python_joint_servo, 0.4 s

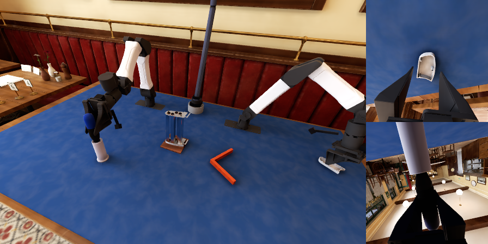R joints 6 7 127 -33 90 0, 559 -251 155, 98 10 -18, -10 100 0, 34. L joints -70 27 90 48 85 -19, 203 680 32, 17 20 -97, -77 64 0, 62. Camera 900 226 560, -77 -26 -58, -35 94 4
right.servo_j([0.098, 0.114, 2.215, -0.576, 1.569, -0.002])
right.gripper.move(0.034)
left.servo_j([-1.214, 0.479, 1.570, 0.846, 1.479, -0.329])
left.gripper.move(0.062)

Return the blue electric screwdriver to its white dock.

right.servo_j([0.098, 0.127, 2.235, -0.609, 1.569, -0.002])
right.gripper.move(0.024)
